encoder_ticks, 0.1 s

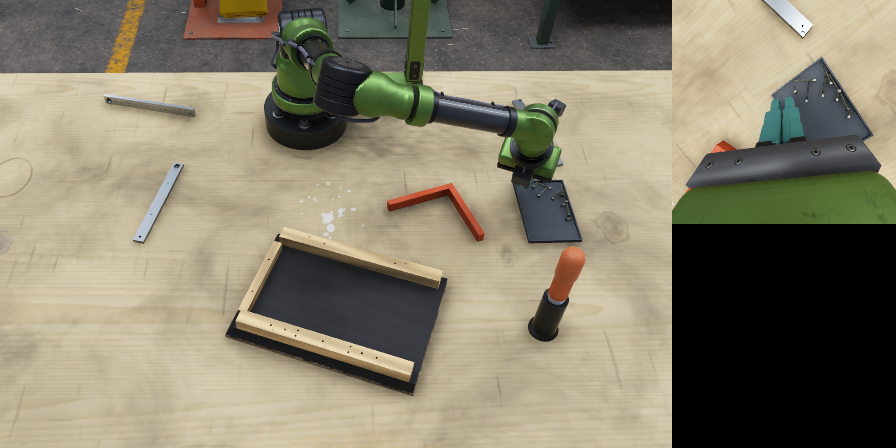R joints -8 68 73 92 -66 74 89, 208 406 45, -37 17 -91, 42 91 0, 6. Camera 1101 52 983, -64 1 -77, 1 100 0
1953,2825,2877,3100,1303,2893,3065,6

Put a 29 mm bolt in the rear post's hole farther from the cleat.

2012,2908,2914,3082,1366,2822,3115,9
